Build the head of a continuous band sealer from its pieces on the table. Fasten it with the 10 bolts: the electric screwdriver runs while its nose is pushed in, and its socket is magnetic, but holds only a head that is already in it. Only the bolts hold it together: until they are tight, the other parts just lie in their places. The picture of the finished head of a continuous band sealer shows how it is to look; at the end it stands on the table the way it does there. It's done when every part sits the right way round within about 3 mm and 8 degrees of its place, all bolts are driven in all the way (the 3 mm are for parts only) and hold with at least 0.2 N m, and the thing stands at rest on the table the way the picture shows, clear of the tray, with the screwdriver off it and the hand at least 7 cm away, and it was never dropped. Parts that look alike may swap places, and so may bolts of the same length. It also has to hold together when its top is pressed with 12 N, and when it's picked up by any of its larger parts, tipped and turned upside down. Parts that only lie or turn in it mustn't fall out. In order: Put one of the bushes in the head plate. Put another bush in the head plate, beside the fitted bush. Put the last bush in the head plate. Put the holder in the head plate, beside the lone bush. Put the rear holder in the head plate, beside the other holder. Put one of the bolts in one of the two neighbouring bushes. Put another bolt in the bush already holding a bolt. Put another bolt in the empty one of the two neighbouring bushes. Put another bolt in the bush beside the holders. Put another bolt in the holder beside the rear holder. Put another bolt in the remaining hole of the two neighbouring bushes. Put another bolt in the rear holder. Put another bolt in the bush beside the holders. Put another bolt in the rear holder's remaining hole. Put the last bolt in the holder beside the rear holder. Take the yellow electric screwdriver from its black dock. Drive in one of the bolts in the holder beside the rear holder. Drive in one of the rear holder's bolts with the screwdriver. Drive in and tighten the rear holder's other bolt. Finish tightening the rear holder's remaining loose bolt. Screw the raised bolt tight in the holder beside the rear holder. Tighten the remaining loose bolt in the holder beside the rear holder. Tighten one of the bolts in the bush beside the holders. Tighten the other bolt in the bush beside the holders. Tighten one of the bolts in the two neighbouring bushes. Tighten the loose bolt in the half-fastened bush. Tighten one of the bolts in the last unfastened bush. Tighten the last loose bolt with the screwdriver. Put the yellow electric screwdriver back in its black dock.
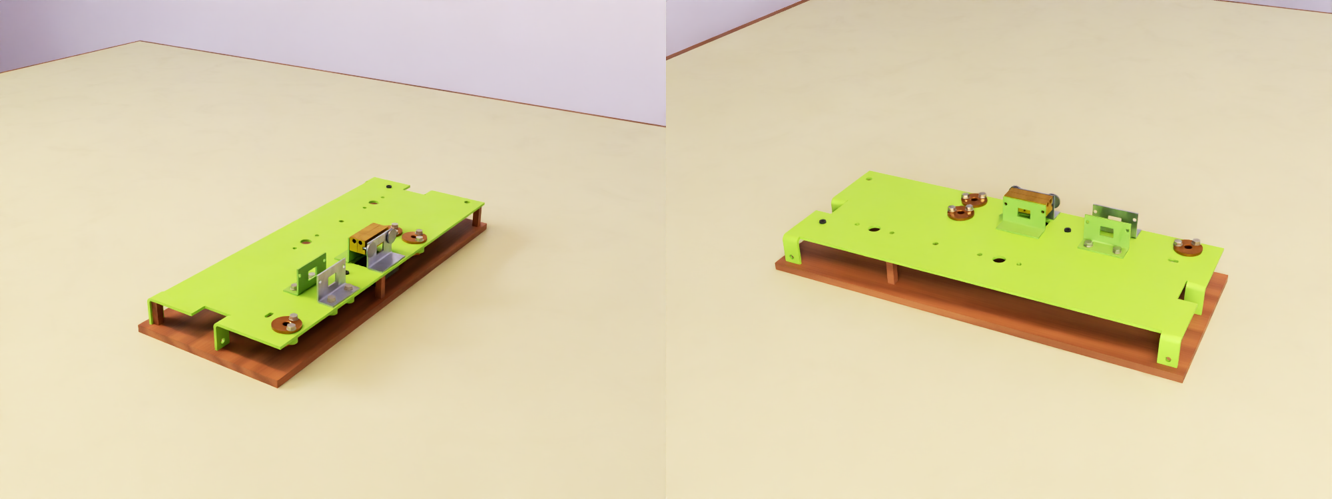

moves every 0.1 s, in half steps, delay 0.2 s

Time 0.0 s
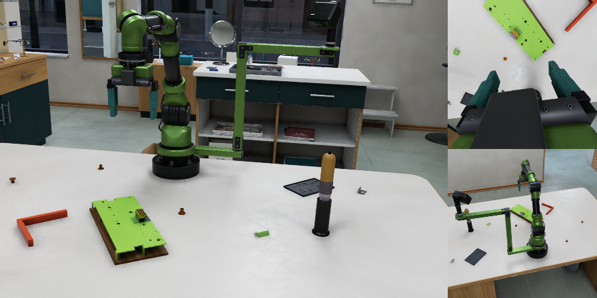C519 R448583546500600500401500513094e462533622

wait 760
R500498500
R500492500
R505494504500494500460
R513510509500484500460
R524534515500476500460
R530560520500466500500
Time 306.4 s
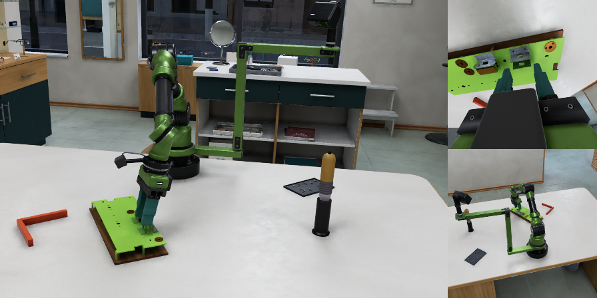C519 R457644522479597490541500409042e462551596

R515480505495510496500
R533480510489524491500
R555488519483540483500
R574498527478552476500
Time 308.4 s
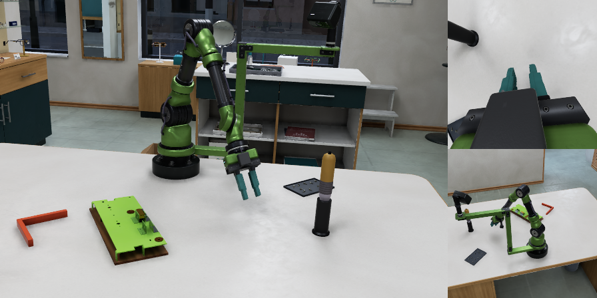C519 R529643560530583454406520474027e485534627

R576506571529536454500
R574506574534534455500
R571506574539534455500
R571504574543534456500
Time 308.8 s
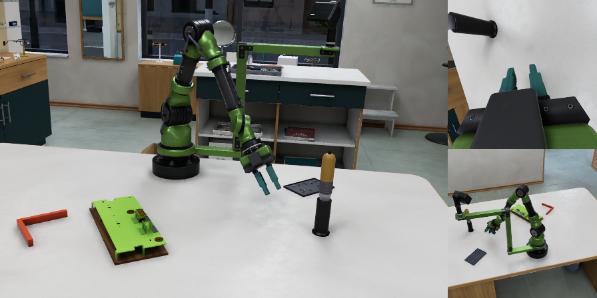C519 R547644577547577458418556512027e485534625

R568504577548532457500
R567504579551528459500
R562504578555528460500
R560504578558528463500e503550429
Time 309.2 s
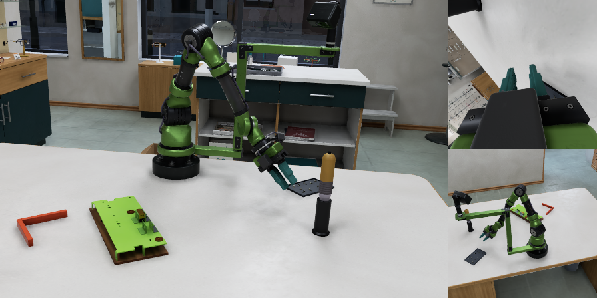C519 R562646594562572469447568551027e485538616

R554504578558526466500
R553504577560522470500
R548506576562522471500
R547504575563520473500
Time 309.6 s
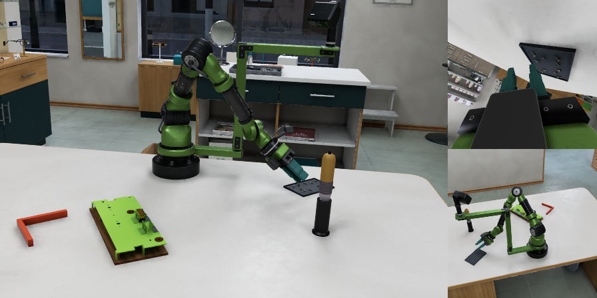C519 R575646611576564484477548584027e485548601

R539506565558518479500
R529508552546514484500
R518512534530508489500
R508514515
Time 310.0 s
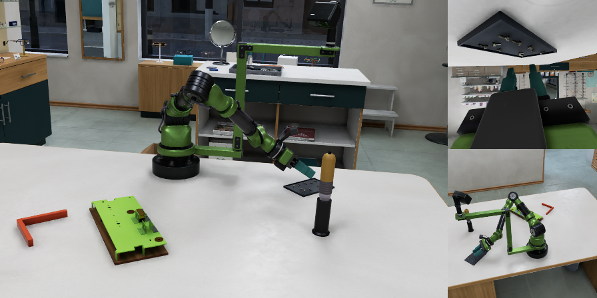C519 R584648625585553498496509599027e488569586

R503510505504500498500
hold
hold
hold
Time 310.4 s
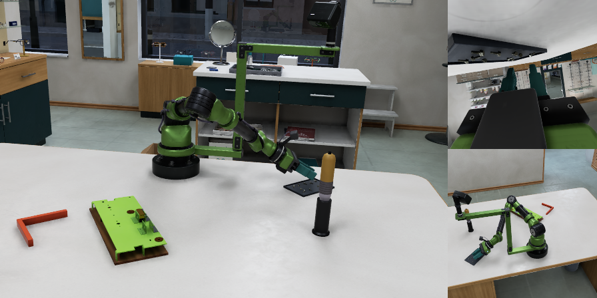C519 R586650629587550501499499600027e490580581

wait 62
R500500500500500500486
R500504500
R500508500
R502514501500498500500
R500520503
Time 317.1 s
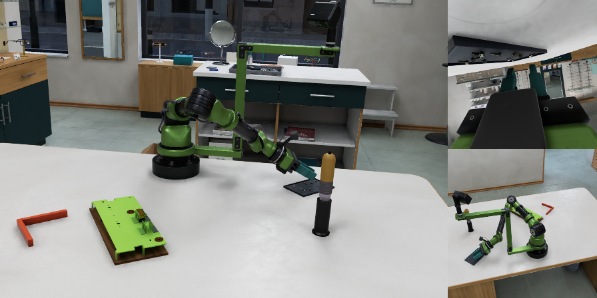C519 R586650629587550501499500600027e490580581

R500520503
R500516503
R499510502
R500506500
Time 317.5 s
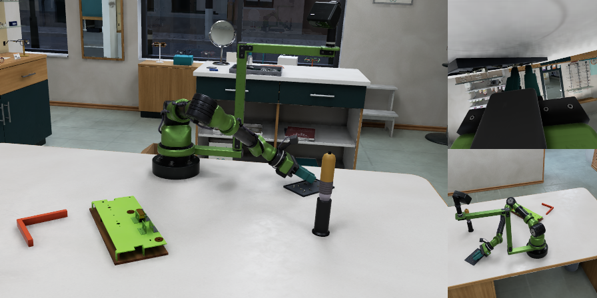C519 R586654629587550502498500600013e490584580

R500504500
hold
hold
R500502500500500500487
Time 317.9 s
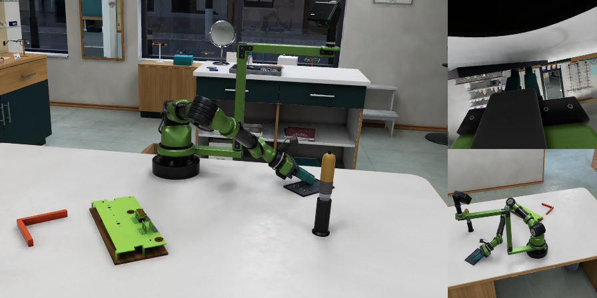C519 R586655629587550502498500600013e491586580

hold
hold
hold
hold
hold
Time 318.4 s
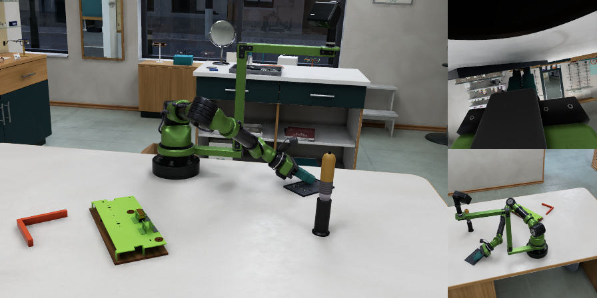C519 R586655629587550502498500600006e491586580

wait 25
R498500499
R498492499
R494482492499498504500
R480474475495496509500
R464474456491496511500
R450480438488494516500
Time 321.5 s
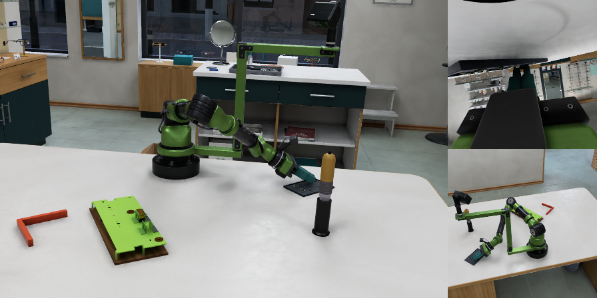C519 R586654629586550502498500600006e490583580

R438486428487492521500
R431490424486490522500
R428492427486490522500
R427492429486490522500
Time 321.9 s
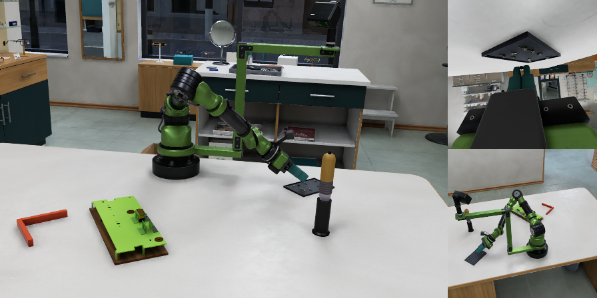C519 R575649616580561502492507599006e477565585

R423494431486490522500
R421494432486488522500
R420494434488488524500
R417494437488488524500
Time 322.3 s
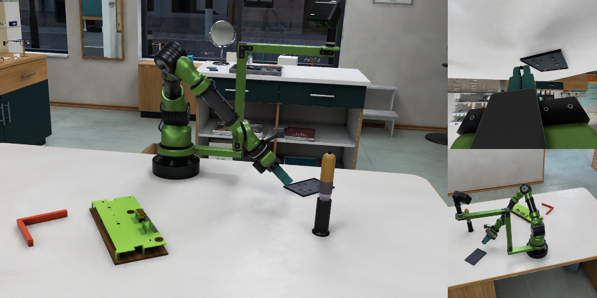C519 R559647601569573501483516597006e466549597

R416496441489488522500
R415496443490486523500e480480533
R411496444490486523500
R408496447490486523500
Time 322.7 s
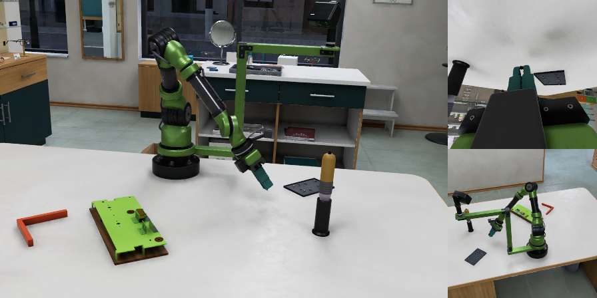C519 R541646587556583499471520593006e460541608

R408498450490486523500
R406498453492486525500
R404498455492486525500
R403498459492484525500
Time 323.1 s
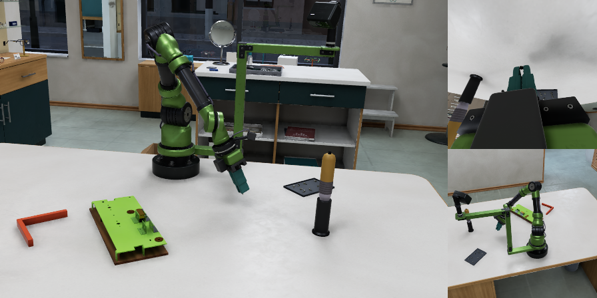C519 R521645576541591498457521588006e456538614

R402498460495484524500
R399498464495484524500
R398500468495484524500
R397500469496484526500
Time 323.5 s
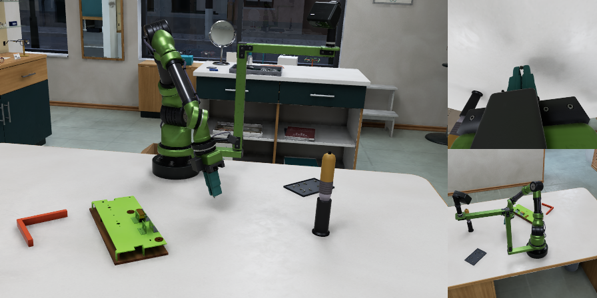C519 R500644567524597497444516581006e455536617

R397500472498482527500e489504498
R397502475498482527500
R396504479498482527500
R398504483498482527500
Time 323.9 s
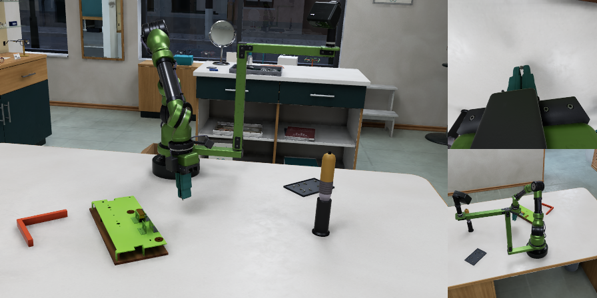C519 R478644560506600496432507573006e453536617

R405508487500484524500
R428512491501488520500
R454516495500492513500
R480514496499496507500
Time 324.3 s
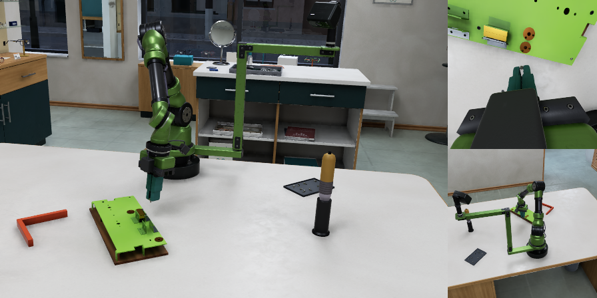C519 R458645557489599495424495565006e451537617

R496512499
hold
hold
hold
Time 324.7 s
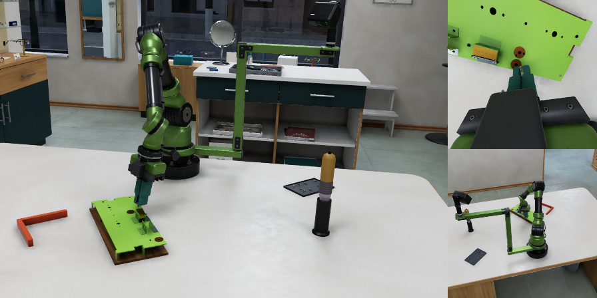C519 R450648555481598495421488561006e451538614

R500500500
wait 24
R500504500
R502506501
R502506501
R500506500
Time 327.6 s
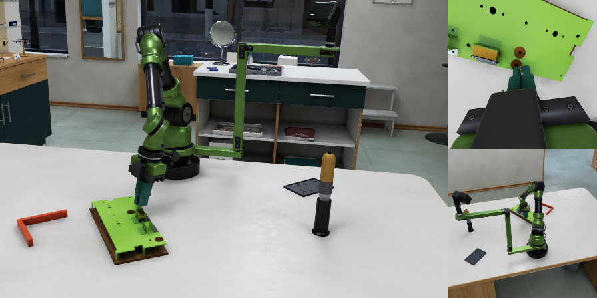C519 R450649555482598495421489561006e451539614

R500508500
R500506500
R500504500
hold
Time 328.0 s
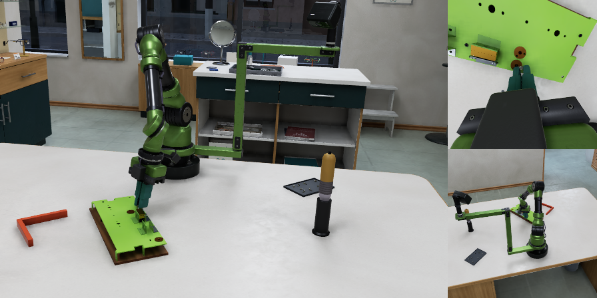C519 R450650556482598495422489561006e450539613

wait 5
R500500500500500500514
R500500500500500500504
hold
R500496500
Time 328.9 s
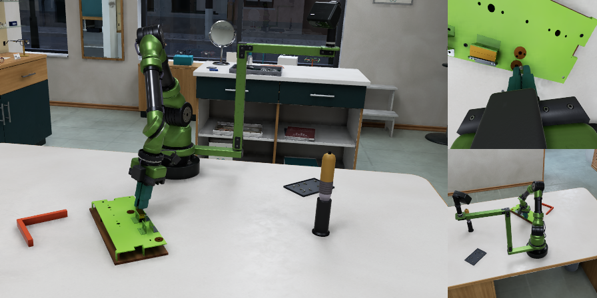C519 R450651556481598495421489561006e450539613

R501492498
R501484498
R500478500
R500476500
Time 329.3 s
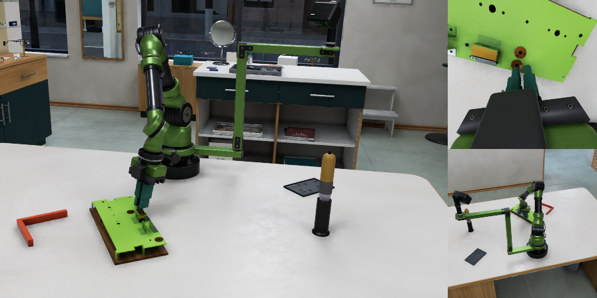C519 R450650555482598495421489561010e451539613

R500480500500500500517
R500486500
R500492500
R500496500
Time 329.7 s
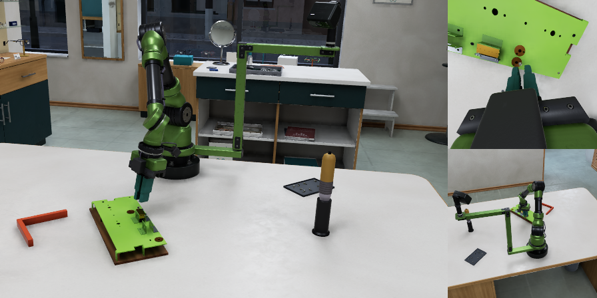C519 R450645556481598494421489561010e451537616

hold
hold
hold
hold
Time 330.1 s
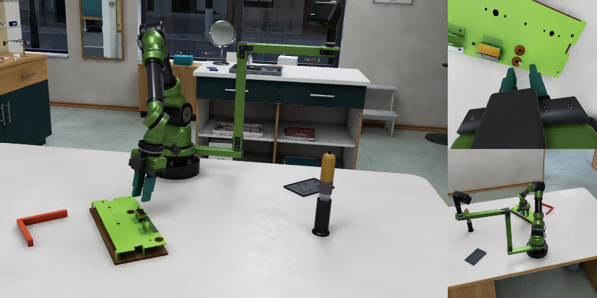C519 R450644555481598494421489561027e452537617

hold
hold
hold
hold
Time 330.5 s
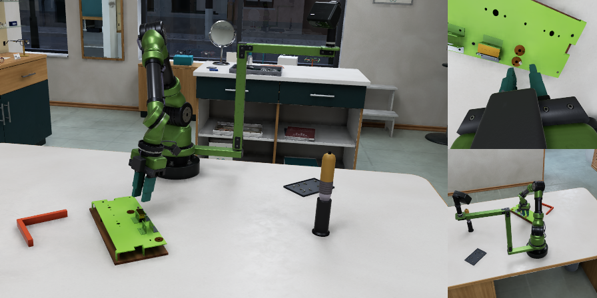C519 R450644555481598495421489561027e452537617

hold
hold
hold
hold
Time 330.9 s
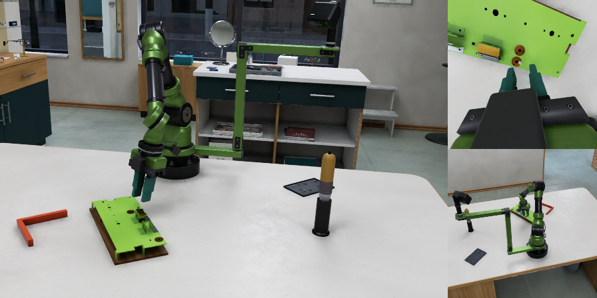C519 R450644555481598495421489561027e452537617

hold
hold
hold
hold
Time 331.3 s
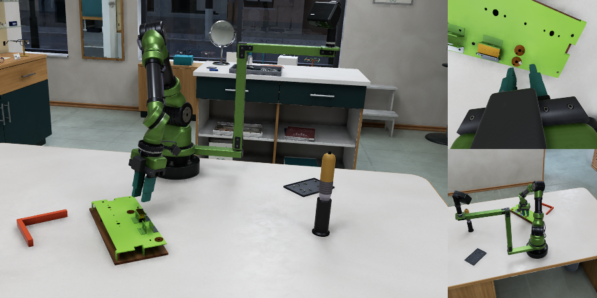C519 R450644555481598495421489561027e452537617

hold
hold
hold
hold
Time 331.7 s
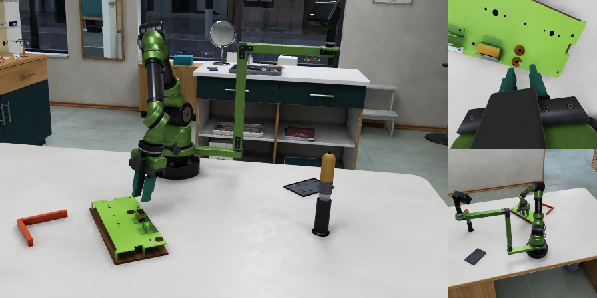C519 R450644555481598495421489561027e452537617

hold
hold
hold
hold
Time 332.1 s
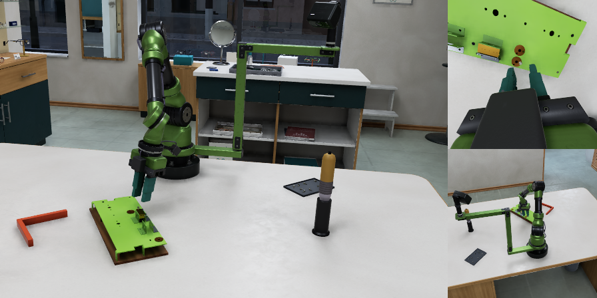C519 R450644555481598495421489561027e452537617

hold
hold
hold
hold
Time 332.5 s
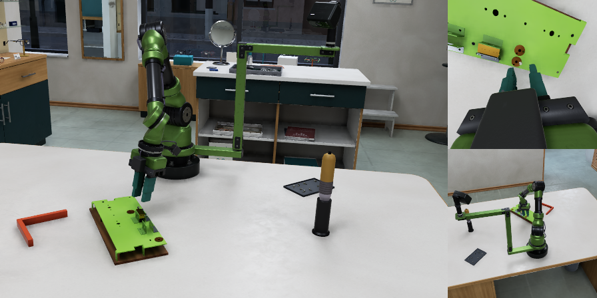C519 R450644555481598495421489561027e452537617

hold
hold
hold
hold
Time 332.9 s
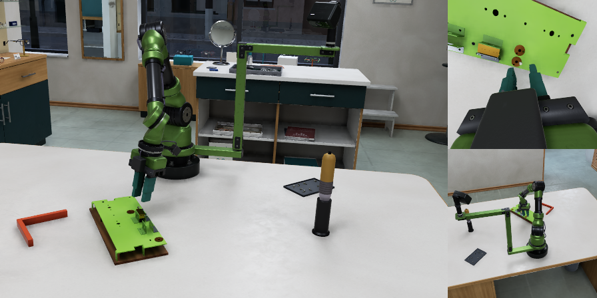C519 R450644555481598495421489561027e452537617

hold
hold
hold
hold
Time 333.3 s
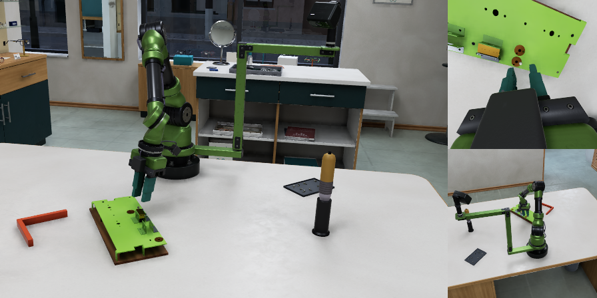C519 R450644555481598495421489561027e452537617

hold
hold
hold
hold
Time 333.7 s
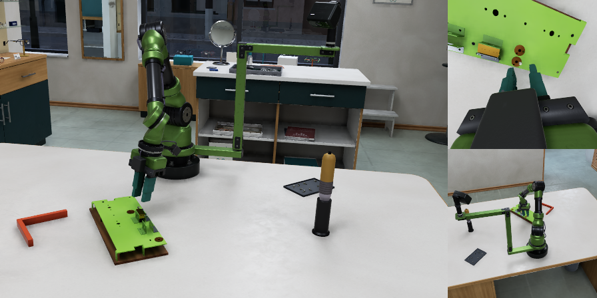C519 R450644555481598495421489561027e452537617

hold
hold
hold
hold
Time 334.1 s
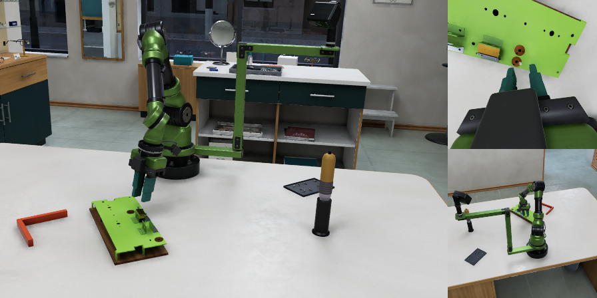C519 R450644555481598495421489561027e452537617

hold
hold
hold
hold
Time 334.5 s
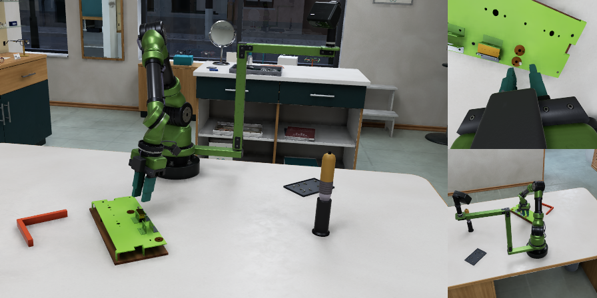C519 R450644555481598495421489561027e452537617

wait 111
R500496500
R500488500498500499500e495496509
R510482498495502496500
R524480494489508491500
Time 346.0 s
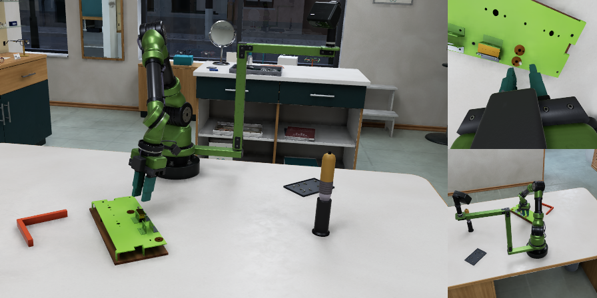C519 R450644555482598494421489561027e452537617

R540486487482512484500
R554496483476518476500
R563502483472520471500
R568502485472520471500
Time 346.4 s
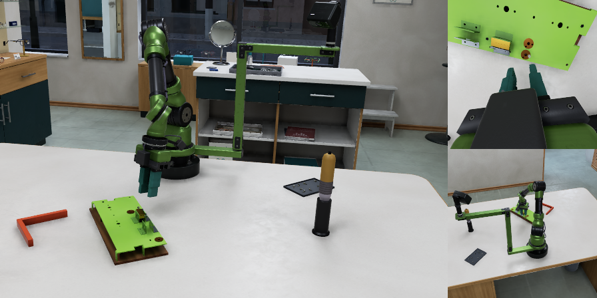C519 R455640554488598487424499565027e452535621

R571502488474522469500
R574504490473522467500
R575504493475520465500
R578504496478520465500
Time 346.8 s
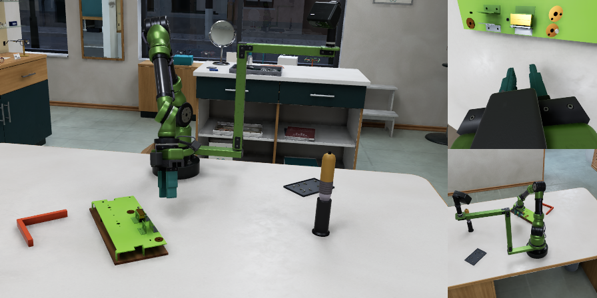C519 R470641551505595468438528574027e454533624

R582504500480520462500
R587504503480520459500
R588502508481520457500e511508475
R595504513484520457500
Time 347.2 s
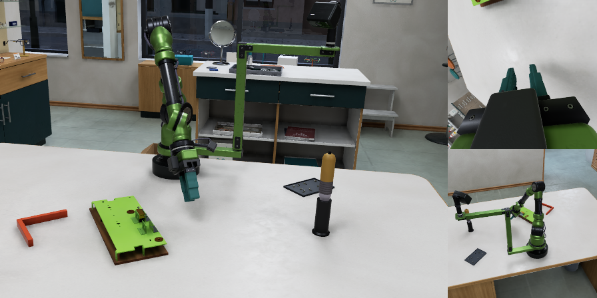C519 R489642550525582449465557574027e455533624

R598504518488520458500
R595504521491520458500
R594504526494518458500
R592504531497516461500
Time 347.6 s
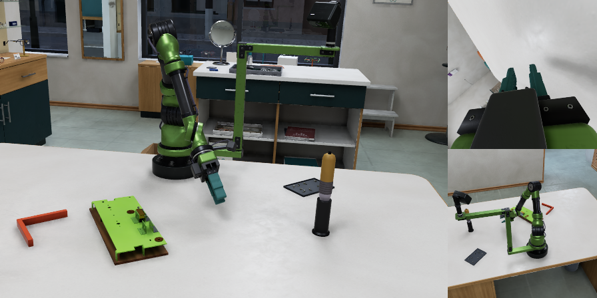C519 R506643553538568437493570571027e459536617

R589504537500514463500
R589504540503514466500
R588504544506514466500
R583504548507514467500
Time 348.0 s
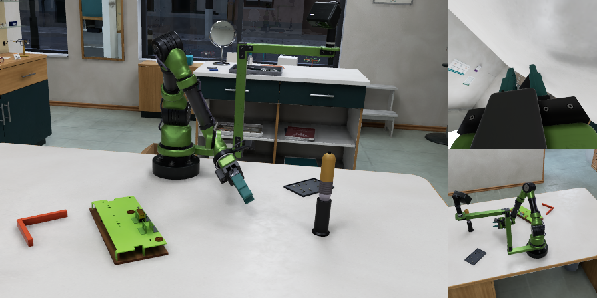C519 R529644560548553430526568569027e464544604

R579504552510514469500
R579506555512514471500
R577506558514512472500
R573504563517512475500
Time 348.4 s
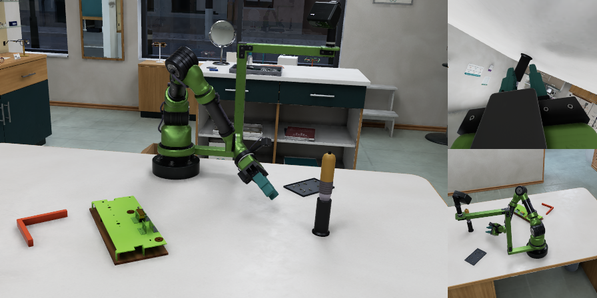C519 R547645571552546428548554569027e475554593

R570504566518514476500e569540493
R568506569518514476500
R564506573520514477500
R561504576521514479500
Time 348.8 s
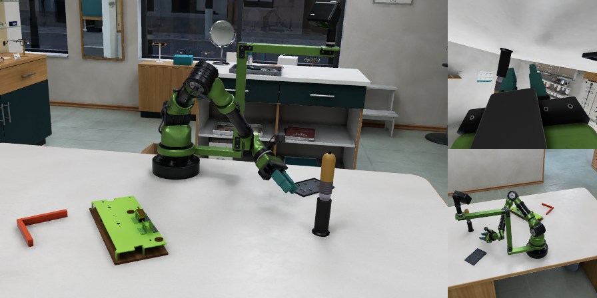C519 R562646585553545428564535568027e490563590

R557504578521514481500
R551502581521514481500e566524533
R544504575520512483500
R536510560515510486500
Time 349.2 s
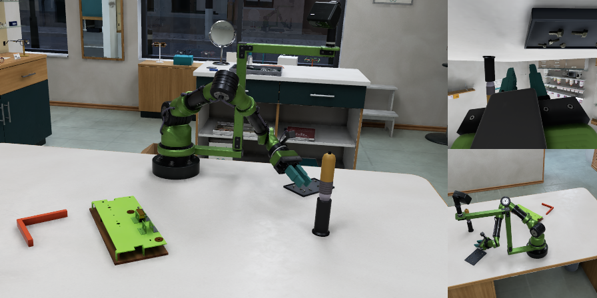C519 R575647602552548429575514564027e506570594

R521512540511508491500
R510512519
R503508505
hold
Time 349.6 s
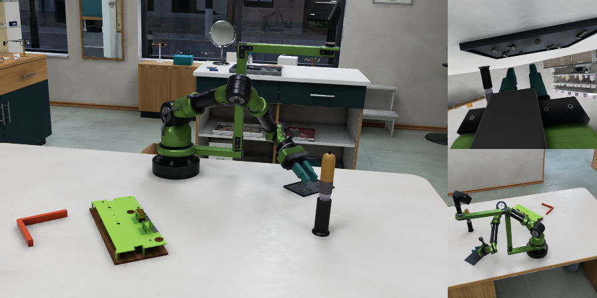C519 R582649613551550430581500559027e517573601

hold
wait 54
R500500500500500500486
R500504500
R501510498
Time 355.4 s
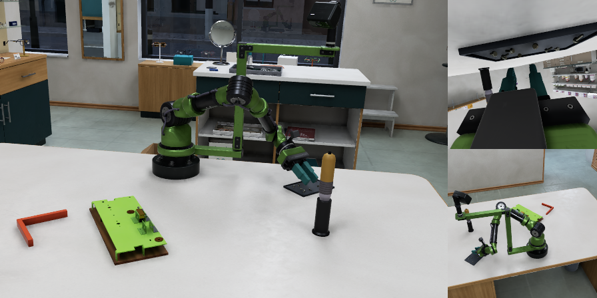C519 R582650613551550430580500559027e518574601

R501514498
R500518500e507518495
R500518500
R498516499
